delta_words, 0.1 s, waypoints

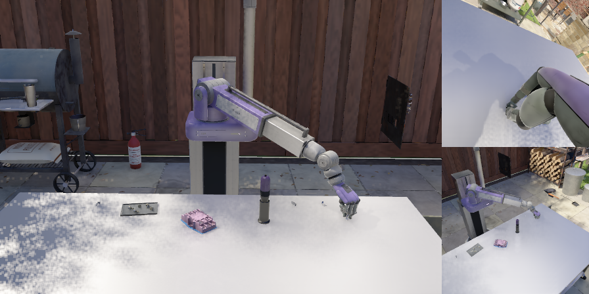R 499 855 1530, -4 100 4, 69 5 -72, 0, tips 15 38 122, 16 61 122, 7 36 87, -8 31 78, -18 32 70. Base. Camera 877, 0 35 94, 100 0 0

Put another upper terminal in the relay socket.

R right 2 up 1 near 1t500505500i501495499m500500500r500500499l500501501 B500500500
